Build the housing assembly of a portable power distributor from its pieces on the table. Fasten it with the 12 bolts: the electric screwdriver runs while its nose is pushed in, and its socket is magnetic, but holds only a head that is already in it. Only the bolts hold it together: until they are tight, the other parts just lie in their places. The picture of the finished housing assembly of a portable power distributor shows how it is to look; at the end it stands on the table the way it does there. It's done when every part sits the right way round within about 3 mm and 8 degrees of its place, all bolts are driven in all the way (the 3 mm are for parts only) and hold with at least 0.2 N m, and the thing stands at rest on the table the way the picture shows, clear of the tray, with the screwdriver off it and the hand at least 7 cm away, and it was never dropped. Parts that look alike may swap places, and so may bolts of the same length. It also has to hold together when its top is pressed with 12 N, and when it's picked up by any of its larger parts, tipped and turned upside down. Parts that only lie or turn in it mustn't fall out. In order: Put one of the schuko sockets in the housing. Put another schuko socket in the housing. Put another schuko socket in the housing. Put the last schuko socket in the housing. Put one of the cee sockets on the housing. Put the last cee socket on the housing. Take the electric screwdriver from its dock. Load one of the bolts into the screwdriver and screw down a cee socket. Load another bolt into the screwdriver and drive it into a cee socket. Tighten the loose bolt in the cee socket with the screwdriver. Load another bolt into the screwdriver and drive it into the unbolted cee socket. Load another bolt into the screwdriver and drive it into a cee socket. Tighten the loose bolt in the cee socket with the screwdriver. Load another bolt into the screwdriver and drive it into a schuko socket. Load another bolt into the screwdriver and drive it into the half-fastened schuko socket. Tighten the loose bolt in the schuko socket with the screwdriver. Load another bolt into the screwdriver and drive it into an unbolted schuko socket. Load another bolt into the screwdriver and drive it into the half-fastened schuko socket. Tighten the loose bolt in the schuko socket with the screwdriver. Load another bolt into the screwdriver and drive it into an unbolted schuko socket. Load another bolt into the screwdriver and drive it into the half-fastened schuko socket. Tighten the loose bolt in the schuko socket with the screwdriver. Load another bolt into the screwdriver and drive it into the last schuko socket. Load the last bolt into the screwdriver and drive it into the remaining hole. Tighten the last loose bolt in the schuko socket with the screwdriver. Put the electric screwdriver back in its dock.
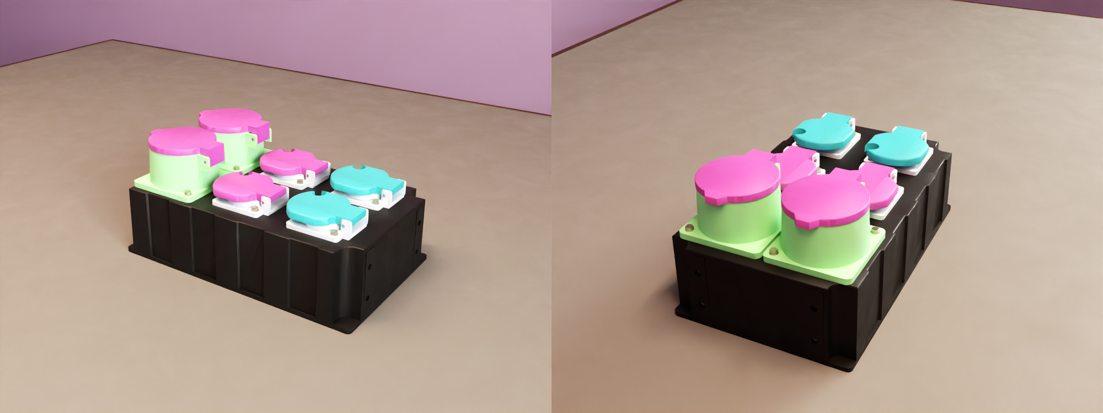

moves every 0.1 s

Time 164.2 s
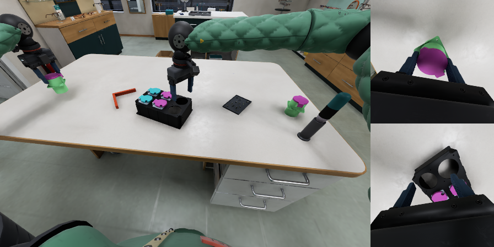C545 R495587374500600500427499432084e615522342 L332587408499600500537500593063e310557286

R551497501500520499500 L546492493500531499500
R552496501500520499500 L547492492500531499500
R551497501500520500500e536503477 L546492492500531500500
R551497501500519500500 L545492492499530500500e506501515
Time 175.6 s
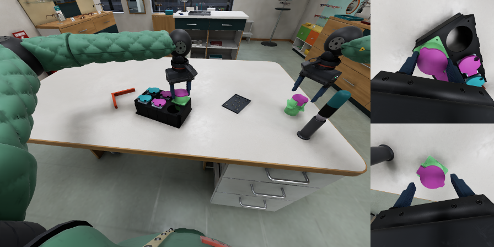C545 R630591380500600500464500593084e683534265 L490593382500600500407500462063e367540354

hold
hold
hold
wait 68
R499501499
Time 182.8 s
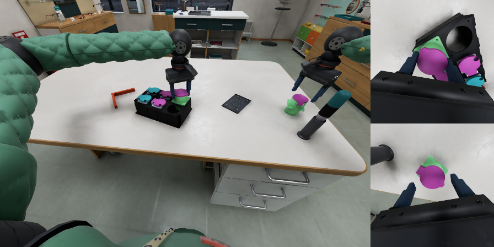C545 R630592380500600499464500593084e683534265 L490593382500600500407500462063e367540354

R498507499
R498512499
R498513499
R498512499500501500500
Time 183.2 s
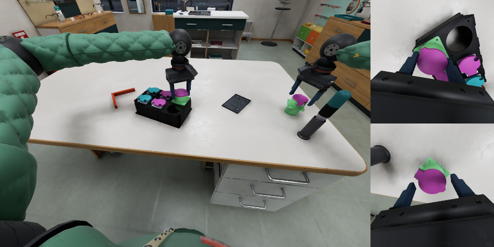C545 R630597380500600499464501593084e683536265 L490593382500600500407500462063e367540354

R498509499
R499507499
hold
hold
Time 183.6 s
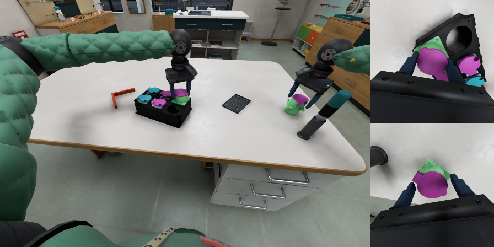C545 R630600380500600499465501594084e683537265 L490593382500600500407500462063e367540354

hold
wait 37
R499498499500500500460 L499499499500500500514
R499498499500500500460 L499499499500500500509
R499498499500500500460
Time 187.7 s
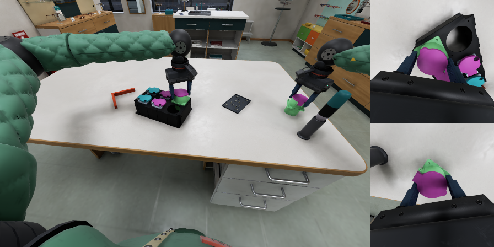C545 R629600380500600499465500594063e683537265 L490593382500600500407500462072e367540354

R499498499500500500460
R499496499500500500490 L499496499
R498485499500501500490 L498486499
R494474499500502500490 L494476500
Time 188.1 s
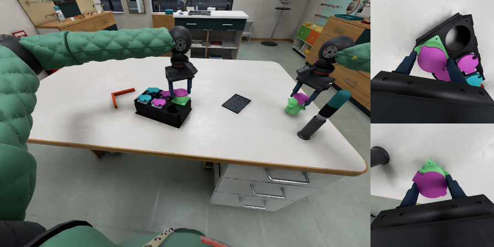C545 R629597380500600499466501594063e683536265 L490590382500600500407500462072e367539354

R485467498500505500500e495488510 L485472501
R475469496500507500500 L474475502
R464476496500510500500 L462483503
R457484495500513500500e490489522 L454491504e469502479
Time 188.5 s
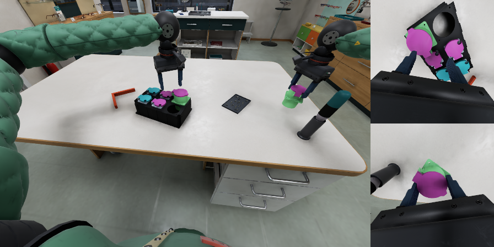C545 R617586379499600499478501597063e681532268 L477581384500600500407500462072e359536349

R452487496500514500500 L450495505
R451487495500513500500 L449495504
R450488494500513500500e485487528 L449495504e468506473
R451488494500514500500 L450495505
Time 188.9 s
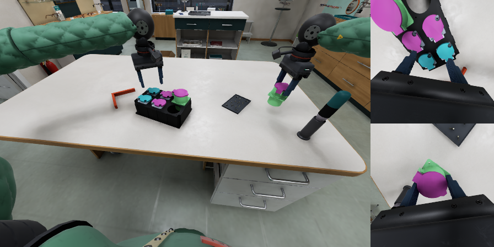C545 R597582377500600500498500600063e677527277 L456580386500600500407500462072e343538336

R451488495500514500500 L452495505
R450487495500513500500e480485531 L457496504
R450487495500513500500 L466497503e484503482
R450487495500514501500e477483531 L474497502
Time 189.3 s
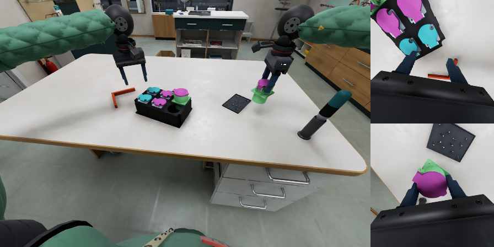C545 R576577375500600500518500598063e670519288 L440578388500600500407500462072e333539325

R450488494500514501500 L483497501
R450487493500513500500 L490498501
R451489493500513500500e472483531
R450488495501514500500
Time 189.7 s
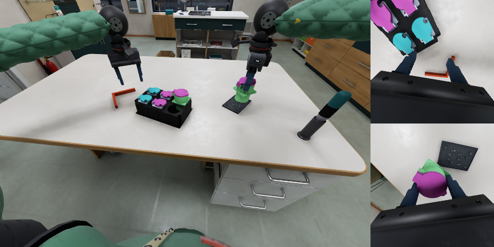C545 R555573373500600500538500593063e660512299 L436579389500600500407500462072e330539321

R450487494501514500500
R452488493500513501500e467483528
R452488494500513501500
R452487494500514500500
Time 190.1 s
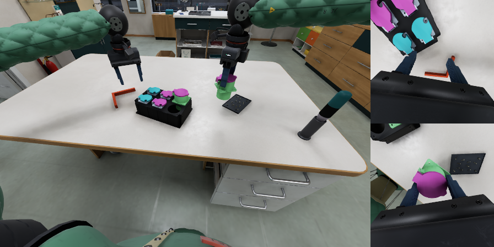C545 R534569371500600500556500583063e647503310 L436579389500600500407500462072e330539322

R452488494500514500500e462483527
R451488494500514501500 L501498499
R451488494501513501500
R452488494501513500500e458484522
